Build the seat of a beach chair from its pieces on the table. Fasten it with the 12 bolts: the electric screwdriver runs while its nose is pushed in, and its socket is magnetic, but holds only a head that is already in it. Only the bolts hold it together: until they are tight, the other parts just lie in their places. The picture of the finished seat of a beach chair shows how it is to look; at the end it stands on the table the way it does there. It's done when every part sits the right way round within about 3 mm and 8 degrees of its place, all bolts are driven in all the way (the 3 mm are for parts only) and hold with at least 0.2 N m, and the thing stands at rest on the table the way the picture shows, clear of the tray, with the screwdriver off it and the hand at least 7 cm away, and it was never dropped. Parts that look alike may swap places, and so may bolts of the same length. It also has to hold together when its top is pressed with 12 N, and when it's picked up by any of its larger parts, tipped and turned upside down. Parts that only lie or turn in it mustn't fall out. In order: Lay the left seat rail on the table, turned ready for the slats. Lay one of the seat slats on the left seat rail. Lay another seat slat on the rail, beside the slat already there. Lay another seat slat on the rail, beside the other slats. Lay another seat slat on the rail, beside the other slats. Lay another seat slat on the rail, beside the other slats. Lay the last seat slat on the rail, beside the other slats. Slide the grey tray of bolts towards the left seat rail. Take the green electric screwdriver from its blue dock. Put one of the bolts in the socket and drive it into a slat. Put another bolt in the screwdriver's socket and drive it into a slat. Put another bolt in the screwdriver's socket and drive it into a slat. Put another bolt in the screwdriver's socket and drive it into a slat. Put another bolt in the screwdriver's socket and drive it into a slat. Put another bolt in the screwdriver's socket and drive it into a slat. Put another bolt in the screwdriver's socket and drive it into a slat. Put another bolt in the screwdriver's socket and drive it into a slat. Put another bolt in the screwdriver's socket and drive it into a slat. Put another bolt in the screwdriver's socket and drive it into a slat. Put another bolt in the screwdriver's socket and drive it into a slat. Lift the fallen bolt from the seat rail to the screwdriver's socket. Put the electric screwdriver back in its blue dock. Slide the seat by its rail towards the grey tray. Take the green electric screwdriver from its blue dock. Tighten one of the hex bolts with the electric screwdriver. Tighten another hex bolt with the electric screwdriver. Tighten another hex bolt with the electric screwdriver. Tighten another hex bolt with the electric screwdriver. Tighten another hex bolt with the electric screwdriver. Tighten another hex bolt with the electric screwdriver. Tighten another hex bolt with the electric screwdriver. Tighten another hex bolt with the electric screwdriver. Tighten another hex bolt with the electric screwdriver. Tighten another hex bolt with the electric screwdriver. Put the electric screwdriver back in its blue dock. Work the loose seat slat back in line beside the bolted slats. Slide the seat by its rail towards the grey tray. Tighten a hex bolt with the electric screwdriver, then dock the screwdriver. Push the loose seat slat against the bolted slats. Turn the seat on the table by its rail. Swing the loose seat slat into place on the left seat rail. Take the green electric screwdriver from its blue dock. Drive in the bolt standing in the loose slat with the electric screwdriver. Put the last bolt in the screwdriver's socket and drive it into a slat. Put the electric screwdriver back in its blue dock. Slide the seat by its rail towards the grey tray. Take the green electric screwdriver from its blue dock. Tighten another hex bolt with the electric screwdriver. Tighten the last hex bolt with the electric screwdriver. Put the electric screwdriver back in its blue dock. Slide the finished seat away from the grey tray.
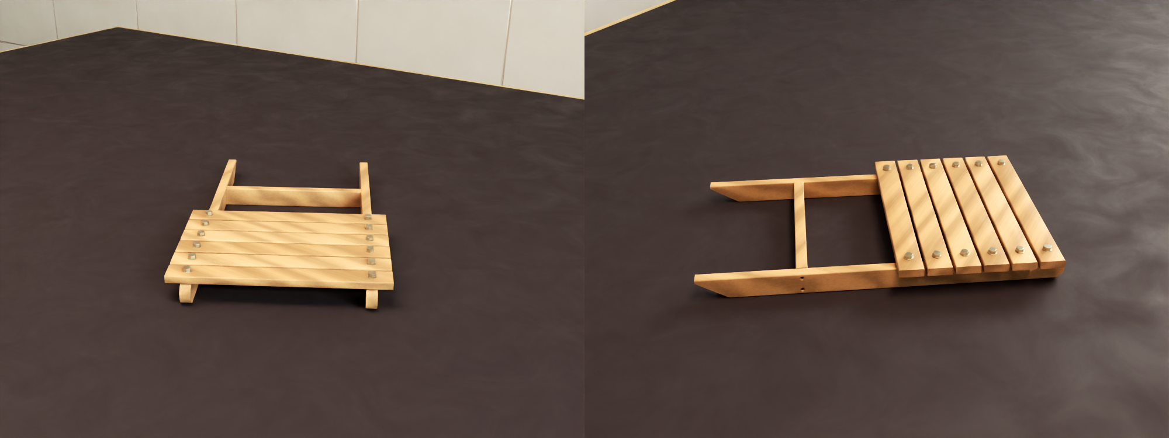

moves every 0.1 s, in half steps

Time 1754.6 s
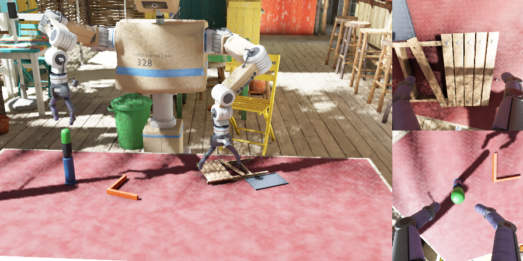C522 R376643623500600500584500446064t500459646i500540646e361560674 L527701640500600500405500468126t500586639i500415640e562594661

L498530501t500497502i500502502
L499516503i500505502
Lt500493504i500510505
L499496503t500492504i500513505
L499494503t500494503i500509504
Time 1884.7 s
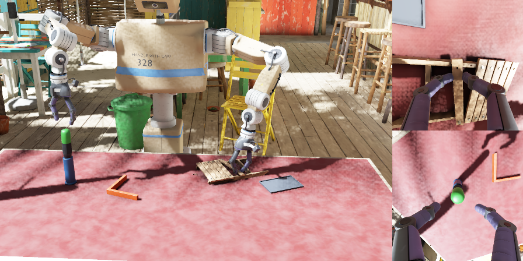C522 R376643623499600500584500446064t500459646i500540646e361560674 L546704637480597488416477451012t500515645i500486645e585597678

hold
hold
hold
hold
hold
hold
hold
hold
hold
hold
hold
hold
hold
hold
hold
hold
hold
hold
hold
hold
hold
hold
hold
hold
hold
hold
hold
hold
hold
hold
hold
Lt500482491
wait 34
L499496503498502501500
L497494502496502500500
L497492502494504501500
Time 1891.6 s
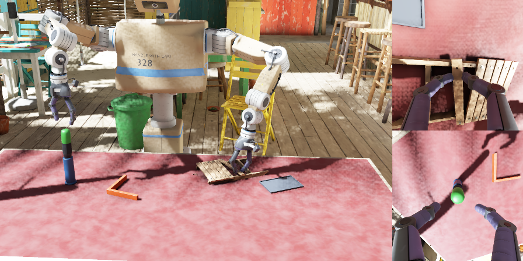C522 R376643623499600500584500446064t500459646i500540646e361560674 L546704637480597487416476452012t500515645i500486645e585597678

L493492500494506501500
L490492499494510501500
L486494496496514500500
L486492496496514500500
L485492497496514500500
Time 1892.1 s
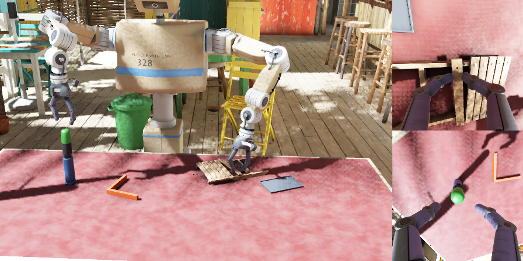C522 R376643623499600500584500446064t500459646i500540646e361560674 L544702635478596484412473461012t500515645i500486645e585597678

L485492497496514498500
L485492497496514498500
L485492497496514498500
L485492497496514498500
L485494497496514498500
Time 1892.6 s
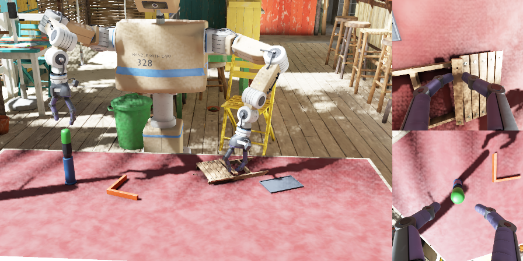C522 R376643623499600500584500446064t500459646i500540646e361560674 L540701634477596484407474474012t500515645i500486645e583596676

L486494499496514498500
L486494499496514498500
L486492499498516497500
L486494499499514498500
L488494500497512499500
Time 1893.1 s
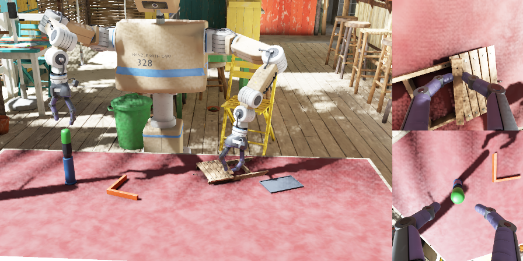C522 R376643623499600500584500446064t500459646i500540646e361560674 L536700633477596485404475487012t500515645i500486645e581595674

L491494501497508499500
L494496501
hold
hold
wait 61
L497494502499504498500
